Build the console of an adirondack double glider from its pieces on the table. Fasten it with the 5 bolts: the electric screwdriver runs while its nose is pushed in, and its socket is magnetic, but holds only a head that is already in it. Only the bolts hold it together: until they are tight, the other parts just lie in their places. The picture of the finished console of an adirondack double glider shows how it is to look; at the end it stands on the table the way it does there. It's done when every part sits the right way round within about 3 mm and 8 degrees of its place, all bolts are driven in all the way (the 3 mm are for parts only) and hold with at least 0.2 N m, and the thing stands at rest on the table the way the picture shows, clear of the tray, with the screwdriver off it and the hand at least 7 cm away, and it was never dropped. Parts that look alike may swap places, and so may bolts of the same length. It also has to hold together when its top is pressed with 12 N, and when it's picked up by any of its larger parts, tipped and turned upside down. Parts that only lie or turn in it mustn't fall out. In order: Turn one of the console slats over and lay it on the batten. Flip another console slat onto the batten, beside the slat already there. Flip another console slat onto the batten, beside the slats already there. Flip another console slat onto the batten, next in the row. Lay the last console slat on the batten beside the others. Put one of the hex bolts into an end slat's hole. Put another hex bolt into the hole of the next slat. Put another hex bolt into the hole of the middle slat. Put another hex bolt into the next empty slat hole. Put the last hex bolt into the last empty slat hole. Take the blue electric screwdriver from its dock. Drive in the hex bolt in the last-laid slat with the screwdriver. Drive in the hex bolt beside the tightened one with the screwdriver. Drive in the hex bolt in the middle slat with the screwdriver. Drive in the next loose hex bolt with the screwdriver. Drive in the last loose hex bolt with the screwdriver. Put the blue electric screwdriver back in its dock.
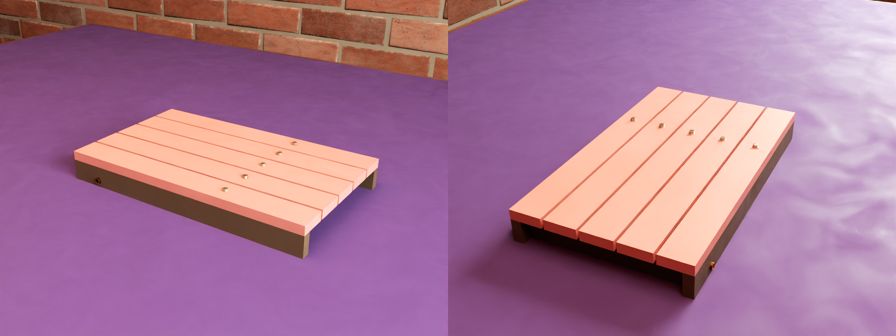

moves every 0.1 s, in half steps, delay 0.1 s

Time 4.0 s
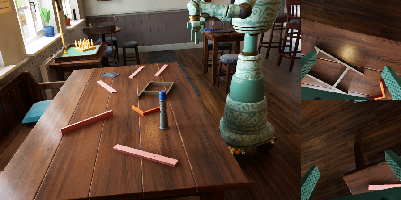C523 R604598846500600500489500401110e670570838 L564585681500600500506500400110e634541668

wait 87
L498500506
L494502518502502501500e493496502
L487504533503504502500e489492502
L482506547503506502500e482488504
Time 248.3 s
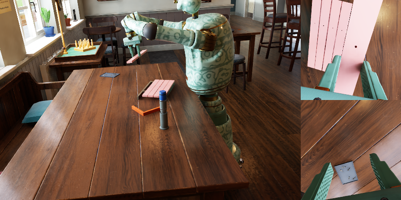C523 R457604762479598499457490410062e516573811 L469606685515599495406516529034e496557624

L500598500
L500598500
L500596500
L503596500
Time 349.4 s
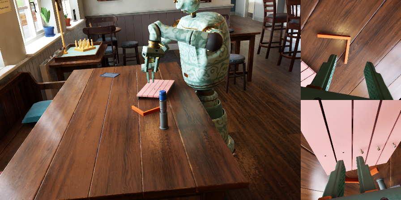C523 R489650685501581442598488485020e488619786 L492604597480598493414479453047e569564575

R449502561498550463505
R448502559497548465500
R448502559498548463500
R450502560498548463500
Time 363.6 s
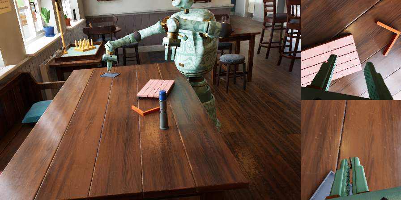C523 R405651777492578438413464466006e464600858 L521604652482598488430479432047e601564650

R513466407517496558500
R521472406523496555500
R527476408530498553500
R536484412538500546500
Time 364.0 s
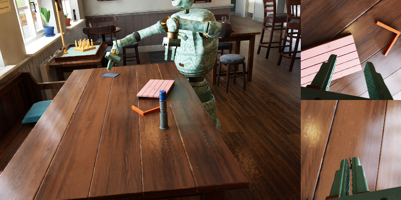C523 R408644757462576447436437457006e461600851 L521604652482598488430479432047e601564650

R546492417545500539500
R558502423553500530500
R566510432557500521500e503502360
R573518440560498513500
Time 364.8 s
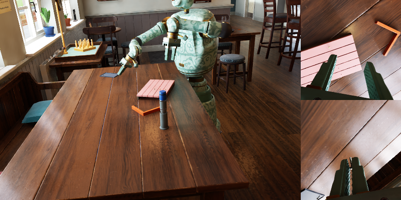C523 R433647728437577501460468414006e464604800 L521604651482598488430479432047e601564650

R559516475543494493500e552492414
R536512485526494495500
R516504492511498498500
R504500498503500500500
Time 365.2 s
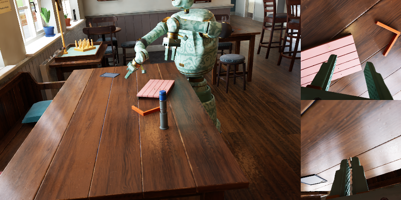C523 R445651722439576523464499407006e475603781 L521604651482598488430479432047e601564650

hold
hold
hold
B499502503
B497508514
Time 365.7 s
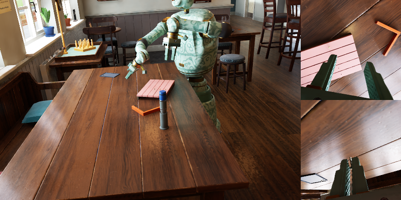C523 R446651721440576524464500407006e476603780 L521604652482598488430479432047e601564650

B492518530
B487528545
B484534555
B484536558
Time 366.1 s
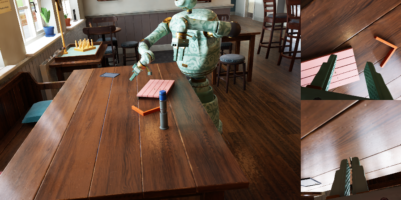C523 R458651707438576519471500404006e484603768 L538604643484598487435479427047e619564648

B485534555
B487528546
B492519531
B497508514
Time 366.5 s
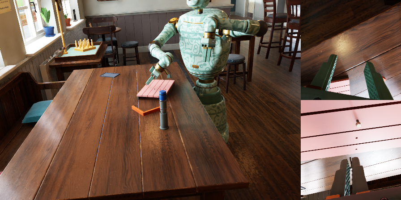C523 R486651680435576509486500401006e501603745 L576604630485598484447479418047e654564647

hold
R495502504
hold
hold
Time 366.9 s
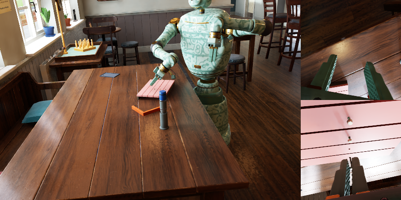C523 R490651677436576507489500401006e504603742 L581604629486598484449479416047e659564648

hold
hold
hold
hold
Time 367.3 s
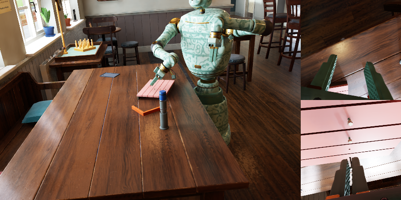C523 R490651677436576507489500401006e504603742 L581604629486598484449479416047e659564648

hold
hold
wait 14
R493506502
R485514504
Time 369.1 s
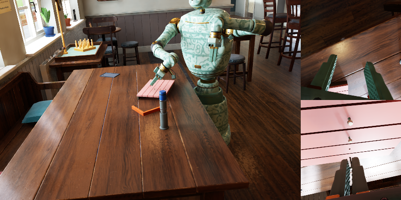C523 R490651677435576507489500401006e504603742 L581604629486598484449479416047e659564648

R484520501
R493518500
R499510502497498500500
R500504503
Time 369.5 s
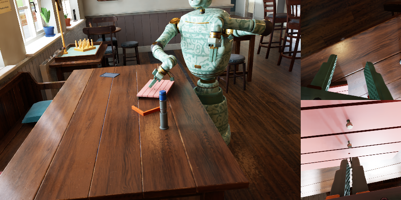C523 R488655677435576507489500401006e504604742 L581604629486598484449479416047e659564648

R499500502500500500500
hold
hold
hold
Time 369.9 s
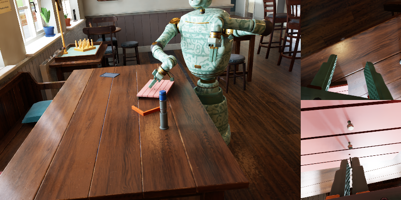C523 R487656677435576507489500401006e504604743 L581604629486598484449479416047e659564648

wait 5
R502500501
R502502501
R502502501
R502504501
R502504501
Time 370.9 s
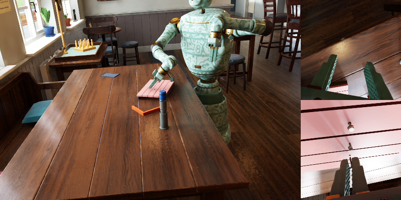C523 R487656677435576507489500401006e504604743 L581604629486598484449479416047e659564648

R499504502
R499504502
R500504503
R502506501
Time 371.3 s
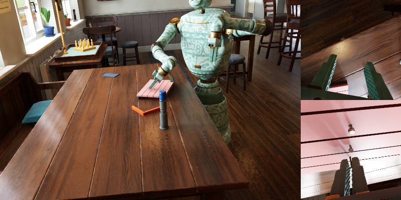C523 R487657677435576507489500401006e504605743 L581604629486598484449479416047e659564648

R502508501
R500500500
hold
R499498502
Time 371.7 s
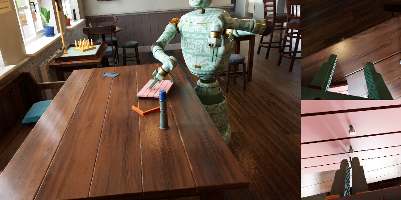C523 R488657677435576507489500401006e504605743 L581604629486598484449479416047e659564648

hold
hold
hold
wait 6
R500498500
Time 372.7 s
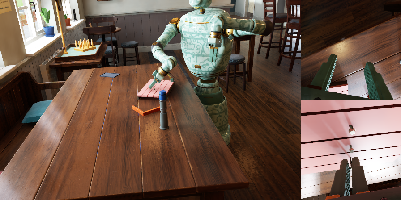C523 R487657677435576507489500401006e504605743 L581604629486598484449479416047e659564648

R500500500
R499502502
R499504502
R499506502
R499506502
hold
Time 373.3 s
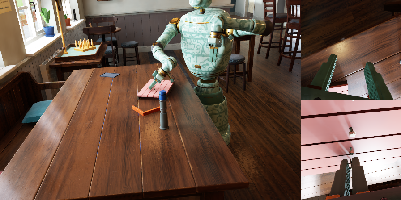C523 R487658677436576507489500401006e504605743 L581604629486598484449479416047e659564648

R499500502
R499500502
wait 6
R499500502500500500514
R499500502500500500510
hold
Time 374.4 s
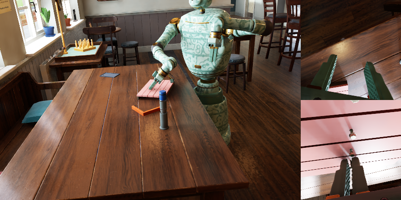C523 R487658677436576507489500401011e505605743 L581604629486598484449479416047e659564648

hold
hold
hold
hold
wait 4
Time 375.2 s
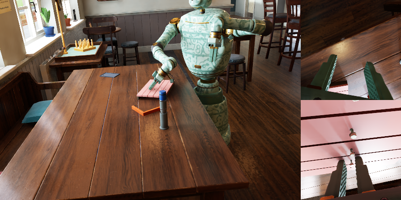C523 R487658677435576507489500401016e505605743 L581604629486598484449479416047e659564648

hold
hold
hold
hold
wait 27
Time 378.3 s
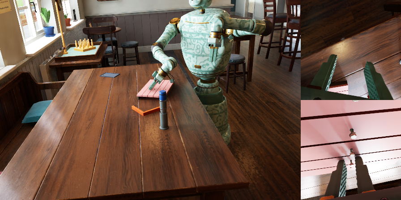C523 R487658677435576507489500401016e505605743 L581604629486598484449479416047e659564648

hold
hold
hold
hold
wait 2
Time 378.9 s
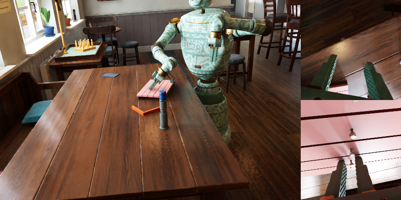C523 R487658677435576507489500401016e505605743 L581604629486598484449479416047e659564648

hold
hold
hold
hold
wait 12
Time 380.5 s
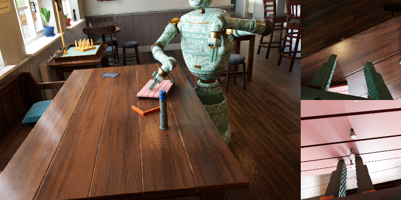C523 R487658677436576507489500401016e505605743 L581604629486598484449479416047e659564648

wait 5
R502492501
R504474501
R500460507501498498504
R487460528506490495500
R470468553514480491503
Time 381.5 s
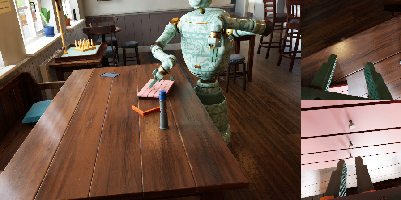C523 R488654678436576506490500401016e503604743 L581604629486598484449479416047e659564648

R453486572518474486500
R443500582522470484500
R439506587523468482500
R439506587523468482504
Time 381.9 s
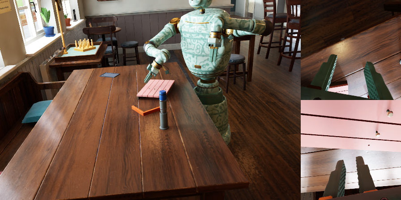C523 R479650691442581505508512401019e489604757 L581604629486598484449479416047e659564648

R441506588520468483500
R444508588520466483504
R444506588519464484500
R442506589518464483500
